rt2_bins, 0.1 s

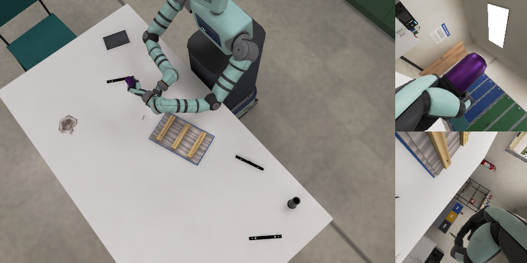R 583 18 161, 81 -51 -29, 53 84 -1, 0, tips 15 34 91, 16 44 92, 6 36 59. L 577 -39 359, -42 -89 21, -91 42 -5, 0, tips 31 -52 87, 16 -28 63, 5 -27 62. Base. Camera 833 875 1909, -19 -29 -94, -76 65 -5

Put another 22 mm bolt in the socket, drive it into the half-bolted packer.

0 128 128 128 128 128 128 254 128 128 128 128 128 128 128 128 128 126 128 123 127 126 124 255 128 128 128 128 128 128 128 128 128 128 128 128
